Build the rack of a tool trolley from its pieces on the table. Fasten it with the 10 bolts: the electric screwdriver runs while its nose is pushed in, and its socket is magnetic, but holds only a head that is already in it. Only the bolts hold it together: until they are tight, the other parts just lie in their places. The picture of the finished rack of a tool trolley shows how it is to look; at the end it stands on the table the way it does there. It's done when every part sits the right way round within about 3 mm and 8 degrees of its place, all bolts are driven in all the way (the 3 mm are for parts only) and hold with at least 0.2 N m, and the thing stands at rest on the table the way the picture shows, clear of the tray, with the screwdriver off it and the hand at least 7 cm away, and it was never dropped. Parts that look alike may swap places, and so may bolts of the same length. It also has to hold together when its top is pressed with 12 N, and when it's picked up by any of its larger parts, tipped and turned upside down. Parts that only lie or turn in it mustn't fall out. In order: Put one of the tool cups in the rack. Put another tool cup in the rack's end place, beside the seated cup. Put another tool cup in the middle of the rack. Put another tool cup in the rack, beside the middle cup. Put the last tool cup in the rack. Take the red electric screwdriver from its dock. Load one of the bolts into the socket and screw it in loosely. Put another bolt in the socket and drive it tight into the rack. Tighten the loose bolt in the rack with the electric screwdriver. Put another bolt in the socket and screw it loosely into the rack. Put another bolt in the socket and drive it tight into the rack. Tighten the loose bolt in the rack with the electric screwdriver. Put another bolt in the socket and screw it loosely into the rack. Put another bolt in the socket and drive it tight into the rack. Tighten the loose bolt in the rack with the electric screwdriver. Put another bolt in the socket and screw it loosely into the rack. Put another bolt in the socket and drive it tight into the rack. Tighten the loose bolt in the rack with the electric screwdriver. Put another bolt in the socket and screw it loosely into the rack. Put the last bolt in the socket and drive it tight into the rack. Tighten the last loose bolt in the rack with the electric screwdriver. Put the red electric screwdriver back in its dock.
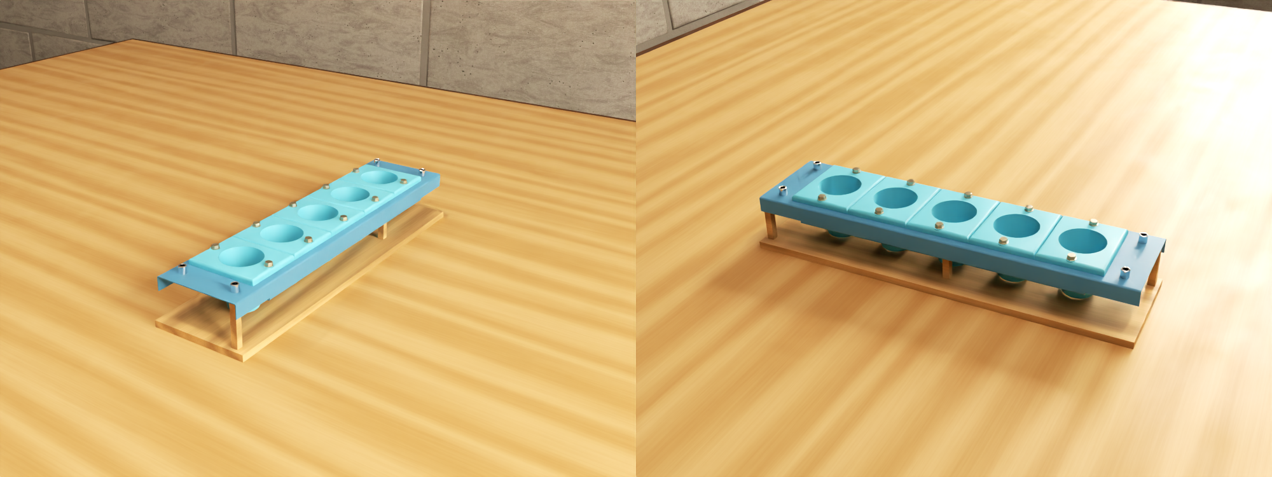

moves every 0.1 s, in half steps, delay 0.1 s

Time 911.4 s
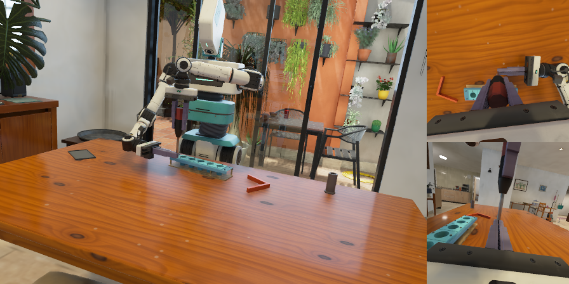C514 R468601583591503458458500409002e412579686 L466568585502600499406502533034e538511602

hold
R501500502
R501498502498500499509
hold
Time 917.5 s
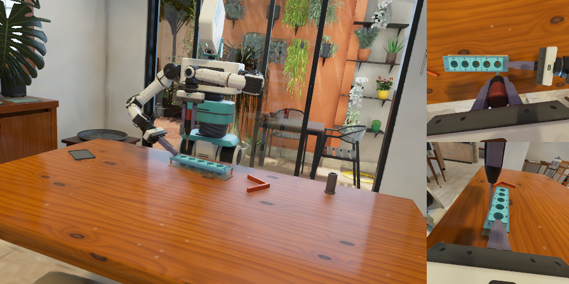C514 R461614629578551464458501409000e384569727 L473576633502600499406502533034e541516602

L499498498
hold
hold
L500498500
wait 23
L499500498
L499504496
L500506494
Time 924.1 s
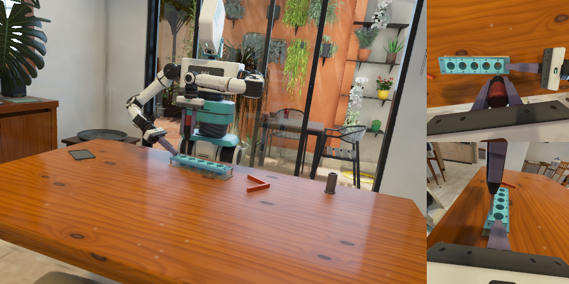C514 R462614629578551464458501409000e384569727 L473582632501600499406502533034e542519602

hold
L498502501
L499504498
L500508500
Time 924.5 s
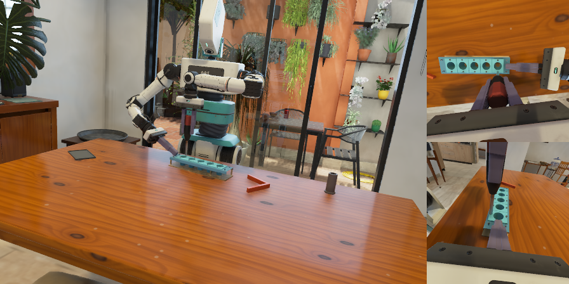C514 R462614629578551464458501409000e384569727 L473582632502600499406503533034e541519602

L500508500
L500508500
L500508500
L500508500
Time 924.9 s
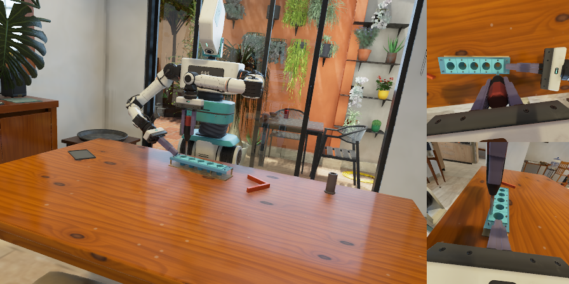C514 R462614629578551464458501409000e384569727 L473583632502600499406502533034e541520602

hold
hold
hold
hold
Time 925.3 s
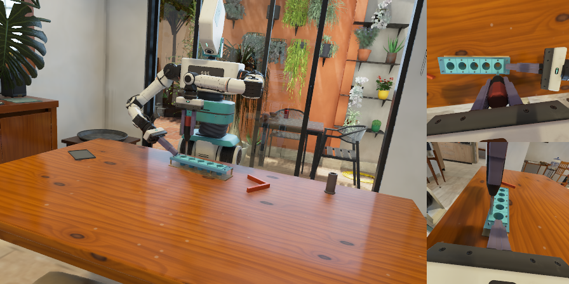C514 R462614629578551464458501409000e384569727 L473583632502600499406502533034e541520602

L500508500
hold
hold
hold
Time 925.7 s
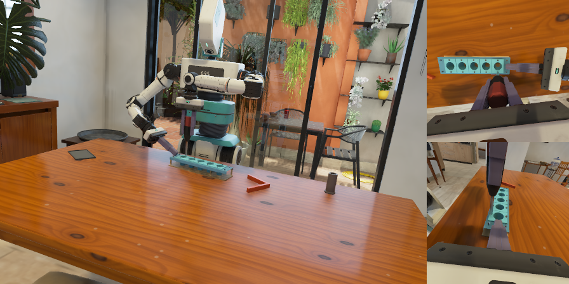C514 R462614629578551464458501409000e384569727 L473583632502600499406502533034e541520602

hold
hold
hold
hold
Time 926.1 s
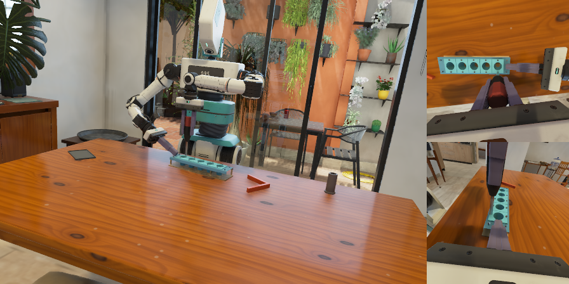C514 R462614629578551464458501409000e384569727 L473584632502600499406502533034e541520602

hold
hold
hold
hold
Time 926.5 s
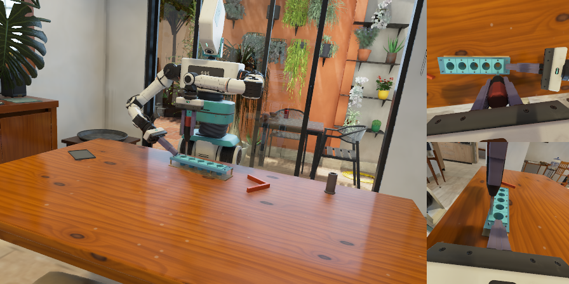C514 R462614629578551464458501409000e384569727 L473584632502600499406502533034e541520602

hold
hold
hold
L500506500
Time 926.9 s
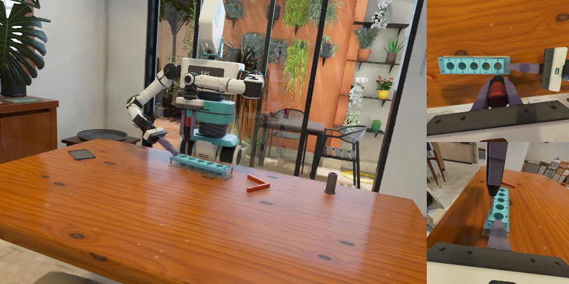C514 R462614629578551464458501409000e384569727 L473584632502600499406502533034e541520602

hold
hold
L500508500
hold
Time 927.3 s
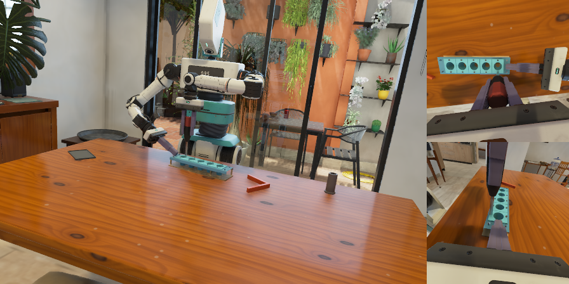C514 R462614629578551464458501409000e384569727 L473584632502600499406502533034e541520602

hold
hold
hold
hold
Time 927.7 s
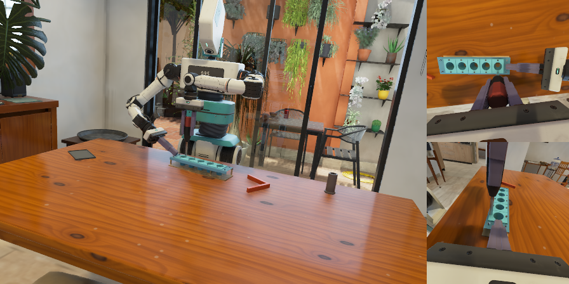C514 R462614629578551464458501409000e384569727 L473584632502600499406502533034e541520602

hold
hold
hold
L500508500
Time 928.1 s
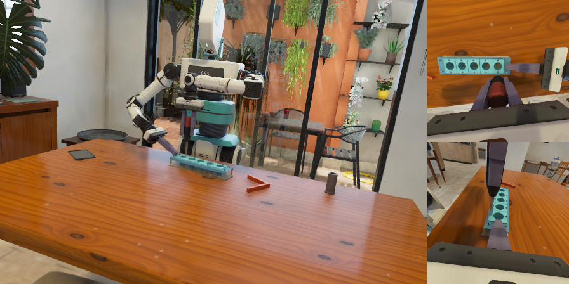C514 R462614629578551464458501409000e384569727 L473584632502600499406502533034e541520602

hold
hold
hold
hold
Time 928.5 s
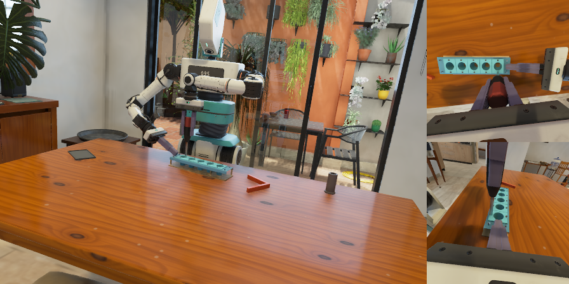C514 R462614629578551464458501409000e384569727 L473584632502600499406502533034e541520602

hold
hold
hold
hold
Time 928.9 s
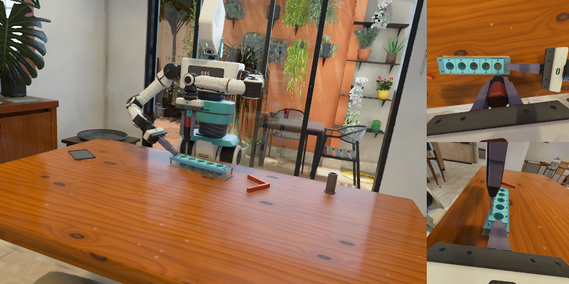C514 R462614629578551464458501409000e384569727 L473584632502600499406502533034e541520602

hold
L500506500
hold
hold
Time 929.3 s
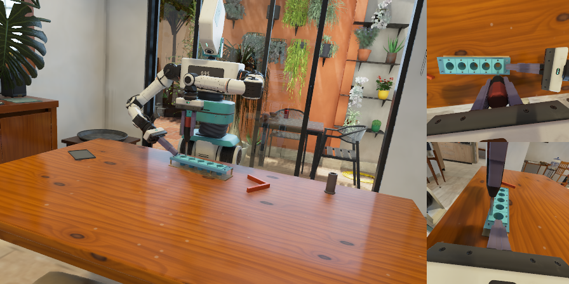C514 R462614629578551464458501409000e384569727 L473584632502600499406502533034e541520602

hold
hold
hold
L500508500
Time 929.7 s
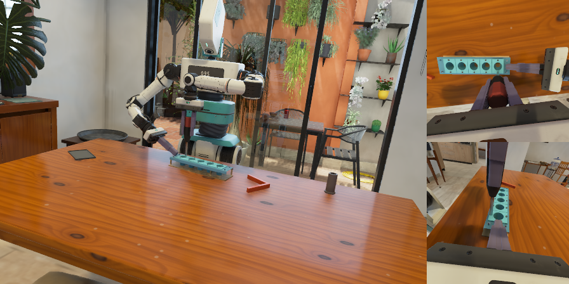C514 R462614629578551464458501409000e384569727 L473584632502600499406502533034e541520602

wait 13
L500504500
L500500500
L500494500
L500484500
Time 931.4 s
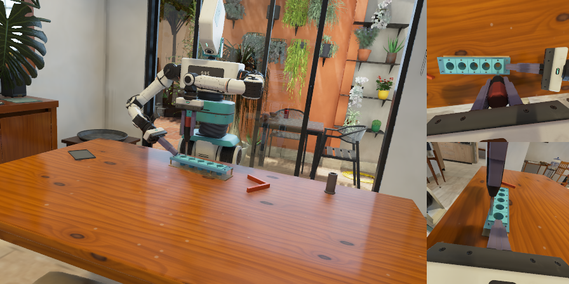C514 R462614629578551464458501409000e384569727 L473584632502600499406502533034e541520602

L498480494
L491478482
L483486469
L479492460
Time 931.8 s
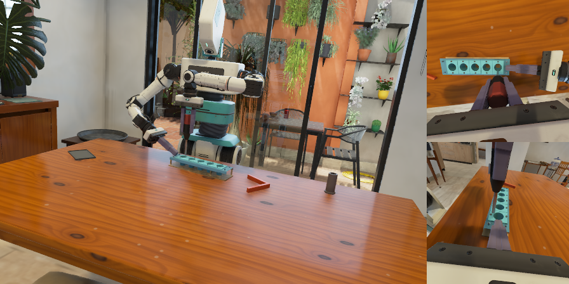C514 R462614629578551464458501409000e384569727 L472581630502600499406502533034e541519602

L478496458
L483500467
L490502478
L494502487
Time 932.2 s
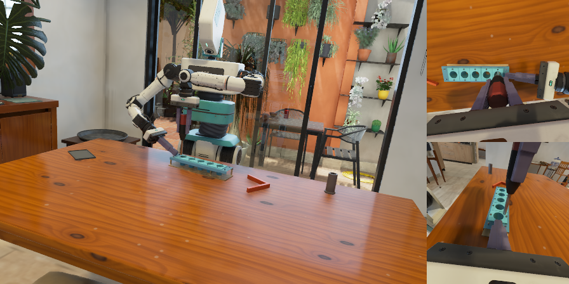C514 R462614629578551464458501409000e384569727 L468580622502600500406502533034e539518602

L496502493
L498504499
L500504500
L500502500
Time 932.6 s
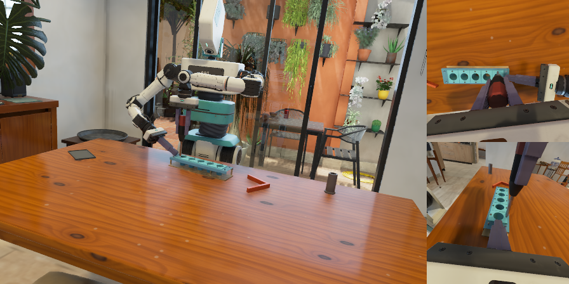C514 R462614629578551464458501409000e384569727 L467581620502600499406502533034e539518602

L500502500
L500502500
L500502500
L500504500
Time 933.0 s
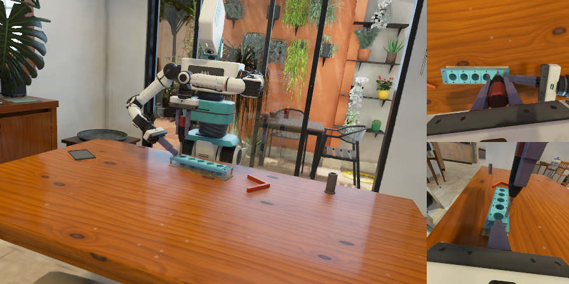C514 R462614629578551464458501409000e384569727 L467582620502600499406502533034e539519602

L500506500
L500508500
L500510500
L499510498
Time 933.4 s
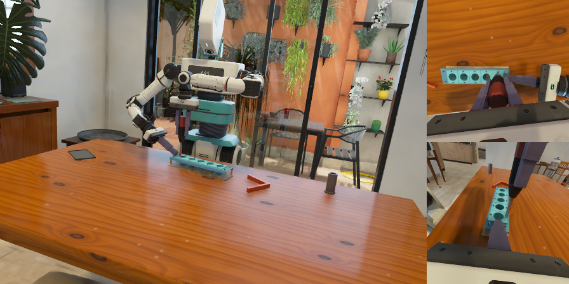C514 R462614629578551464458501409000e384569727 L467582620502600499406502533034e539519602

L499510498
L500510500
hold
L500508500
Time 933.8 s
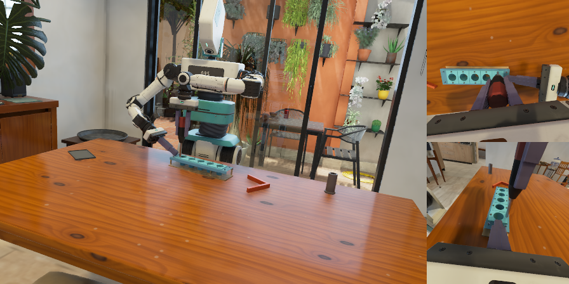C514 R462614629578551464458500409000e384569727 L467583620502600499406502533034e539519602

hold
hold
L500508500
hold
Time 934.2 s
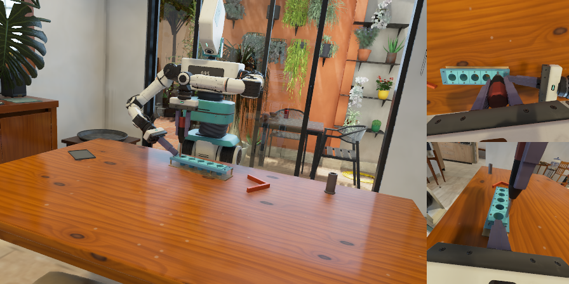C514 R462614629578551464458501409000e384569727 L467583620502600499406502533034e539519602

L500508500
hold
hold
hold
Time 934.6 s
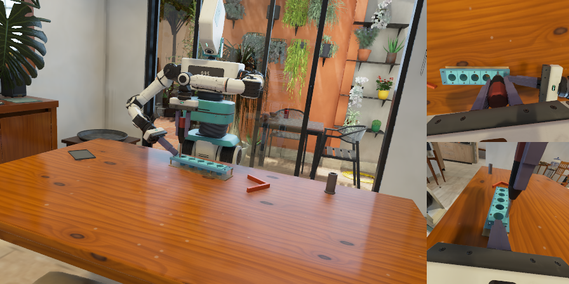C514 R462614629578551464458501409000e384569727 L467584620502600499406502533034e539520602

hold
hold
hold
hold
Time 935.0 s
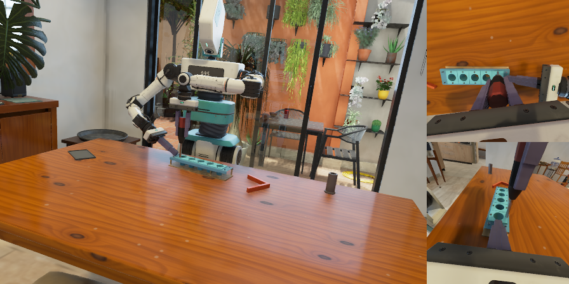C514 R462614629578551464458501409000e384569727 L467584620502600499406502533034e539520602

hold
hold
hold
hold
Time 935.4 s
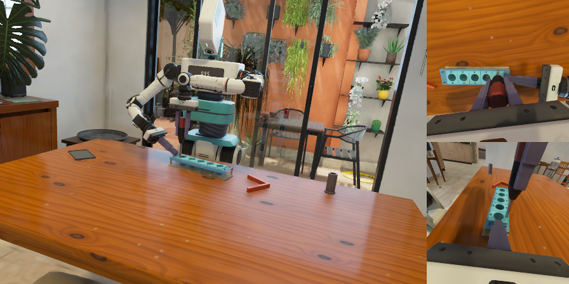C514 R462614629578551464458501409000e384569727 L467584620502600499406502533034e539520602

L500508500
hold
hold
hold
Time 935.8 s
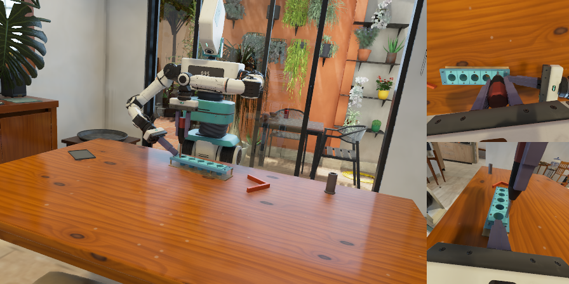C514 R462614629578551464458501409000e384569727 L467584620502600499406502533034e539520602

hold
hold
L500508500
hold
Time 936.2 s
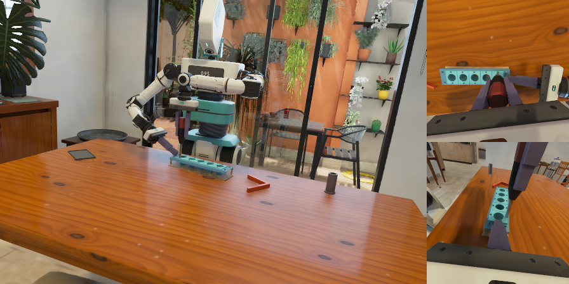C514 R462614629578551464458501409000e384569727 L467584620502600499406502533034e539520602

hold
hold
hold
hold
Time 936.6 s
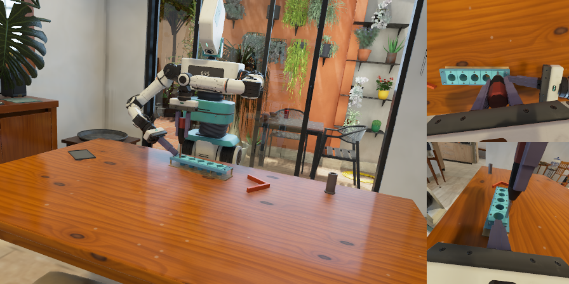C514 R462614629578551464458501409000e384569727 L467584620502600499406502533034e539520602

hold
L500508500
hold
hold
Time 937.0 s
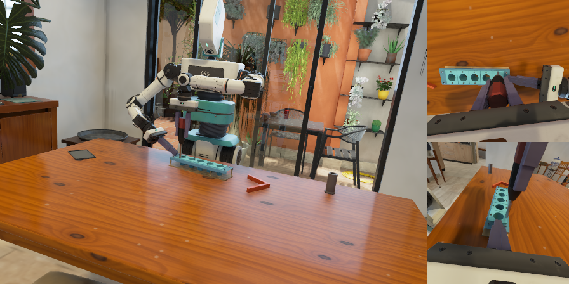C514 R462614629578551464458501409000e384569727 L467584620502600499405502532034e539520602

hold
hold
hold
hold
hold
hold
hold
hold
hold
hold
hold
hold
hold
hold
hold
hold
hold
hold
L500508500
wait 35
L500504500
L500502500
L500494500
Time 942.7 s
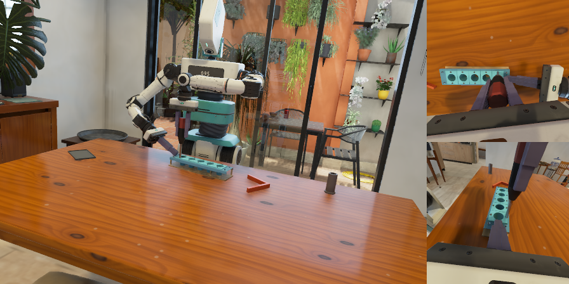C514 R462614629578551464458501409000e384569727 L467584620502600499406502533034e539520602

L500486500
L504474499
R499504502 L508456498
R501496502 L522456496
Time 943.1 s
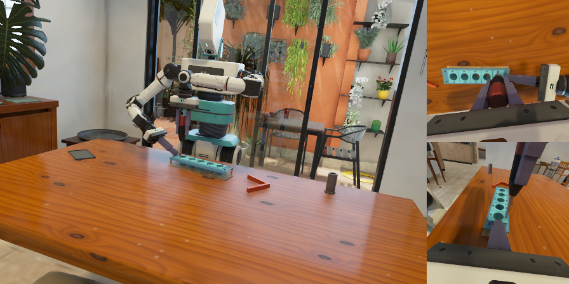C514 R462614629578551464458501409000e384569727 L467580620502600499406502533034e540519602

R500484500 L543464490
R496466501501500504500 L565472486
R490456503502500506500 L586482480
R476450503505500511500 L597488477
